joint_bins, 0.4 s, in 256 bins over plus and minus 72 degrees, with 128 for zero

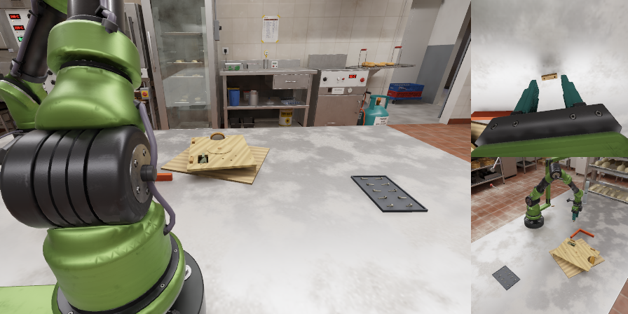R joints -2 34 52 120 -53 51 57, 247 255 38, 0 0 -100, -16 99 0, 46. Camera -174 -122 314, 90 -2 -43, -3 -100 -1

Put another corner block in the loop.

127 129 127 128 128 128 128 124
